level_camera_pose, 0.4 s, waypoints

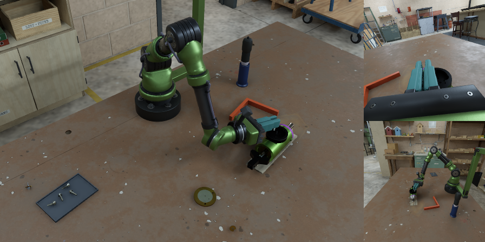R 290 761 875, 90 8 43, 43 -3 -90, 7. Camera 871, 0 65 76, 100 0 0
R572690469590508543543497410007

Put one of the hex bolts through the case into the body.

R572691469590508542543498410000
